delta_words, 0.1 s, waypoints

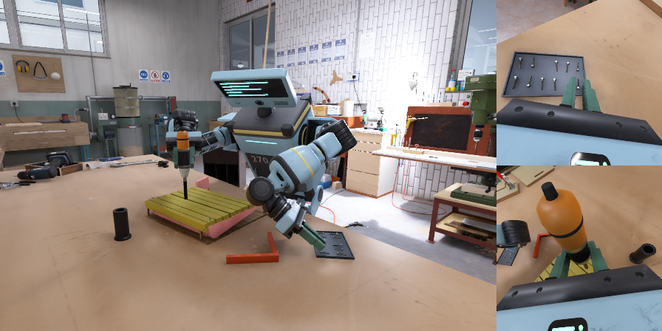R -194 178 830, 14 58 -80, -99 0 -17, 35. L 187 362 680, 76 60 -25, -31 0 -95, 13. Base. Camera 1153, 0 22 98, 100 0 0

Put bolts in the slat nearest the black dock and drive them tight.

R right 24 up 2 near 18 tipnear 1 ccw 1 close 35 L right 0 tipleft 1 B499500500
